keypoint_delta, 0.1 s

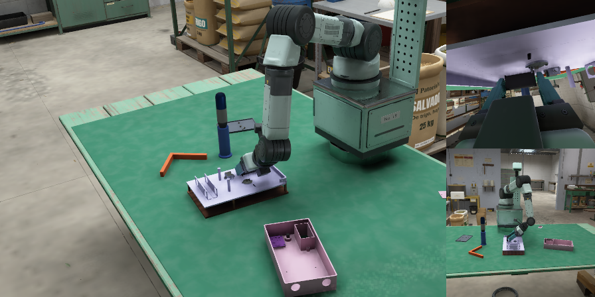R 20 794 1381, -30 64 71, -92 0 -39, 66. Camera 854, -4 46 89, 100 8 0

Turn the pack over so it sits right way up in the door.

R500500501504501501495500497
